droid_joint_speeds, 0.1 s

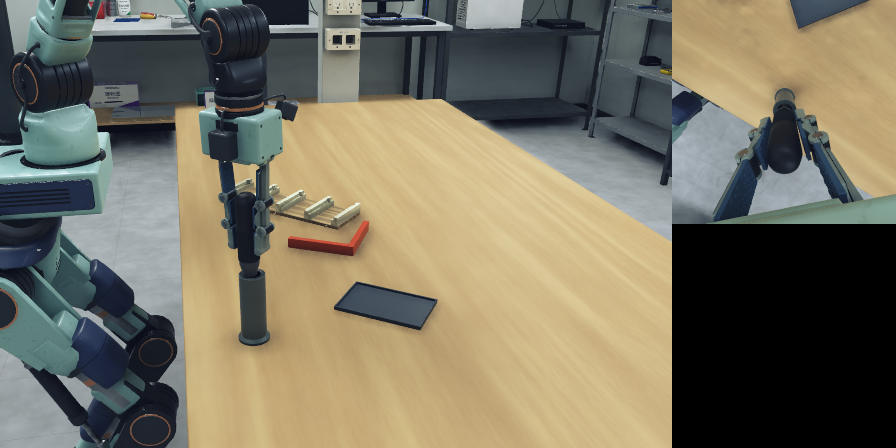R joints 48 29 -10 95 8 57 -109, 331 -415 931, 3 2 -100, 75 -66 1, 32. Torso joints 305. Base. Camera 250 -1295 1330, 21 89 -40, 97 -22 2

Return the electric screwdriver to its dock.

[0.01, 0.04, 0.01, 0.02, 0.01, -0.07, -0.02, 1.00, 0.000, 0.000, 0.000, 0.00]
